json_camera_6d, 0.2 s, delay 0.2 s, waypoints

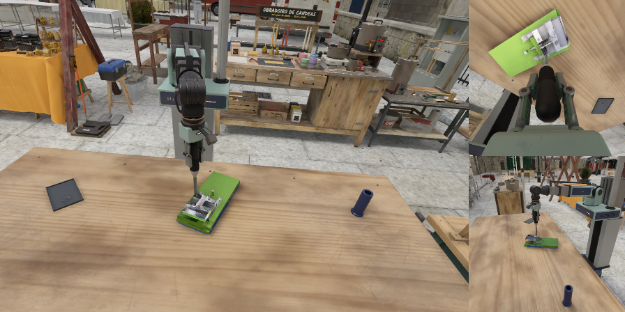R -131 12 776, -7 83 55, -73 34 -60, 32. Base. Camera 686, 8 -82 -57
{"arm": {"position": [-0.131, 0.012, 0.776], "rotation": [0.684, 0.440, -0.582, -0.727, 0.338, -0.598], "gripper": 0.032}, "base": [0.000, 0.000, 0.000]}

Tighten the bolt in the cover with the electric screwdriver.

{"arm": {"position": [-0.132, 0.016, 0.779], "rotation": [0.683, 0.443, -0.580, -0.727, 0.339, -0.598], "gripper": 0.000}, "base": [0.000, 0.000, 0.000]}
